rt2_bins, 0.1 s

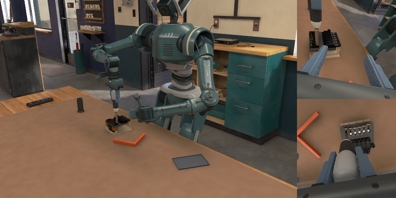R 413 -55 202, 0 0 -100, 3 -100 0, 35. L 376 90 159, -38 -87 -32, -92 40 0, 70. Base. Camera 1211 1233 722, -59 -74 -33, -77 63 -3

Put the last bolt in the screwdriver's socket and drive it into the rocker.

0 128 128 128 128 128 128 254 128 128 128 128 128 128 93 128 128 128
